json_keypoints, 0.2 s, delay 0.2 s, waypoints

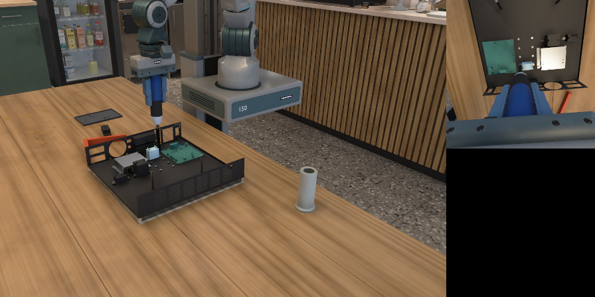R 199 -396 950, 0 -1 -100, 2 -100 1, 32. Base. Camera 1146 -868 1304, -72 54 -43, 59 81 0
{"arm": {"points": [198.7, -395.6, 1070.4, 198.1, -370.3, 950.2, 199.3, -422.6, 950.5]}, "base": [0.0, 0.0, 0.000]}

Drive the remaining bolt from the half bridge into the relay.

{"arm": {"points": [197.4, -395.5, 1074.4, 197.8, -374.7, 954.4, 198.1, -417.1, 954.5]}, "base": [0.0, -0.1, 0.000]}
